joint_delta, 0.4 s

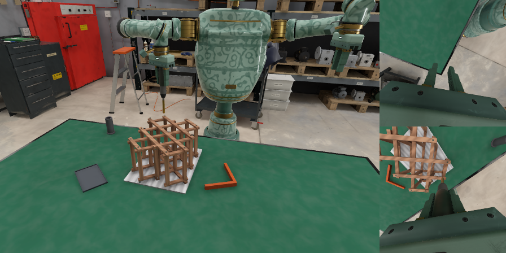R joints 101 78 -95 124 -122 111 -131, 354 -349 345, -2 1 -100, -62 -78 0, 34. L joints 109 58 -90 96 145 -127 -8, 465 335 446, 0 0 -100, -100 5 0, 26. Torso joints 419. Base. Camera 1309 -238 628, -88 1 -47, 0 100 2

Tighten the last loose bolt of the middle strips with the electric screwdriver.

R497502502501500499519490 L500500500501499500500500 B500500500
